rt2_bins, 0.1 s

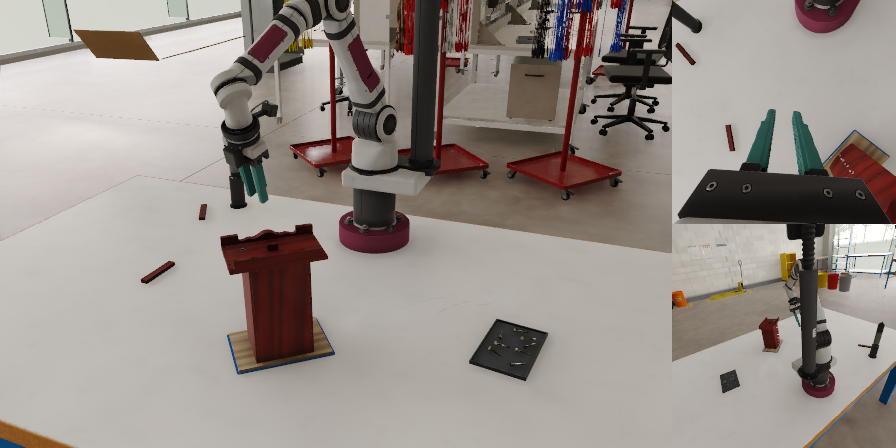R 287 -144 203, -36 -8 -93, 28 94 -19, 24. Camera 1274 463 649, -83 -37 -41, -40 92 -2

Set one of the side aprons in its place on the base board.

0 115 118 121 128 135 137 189
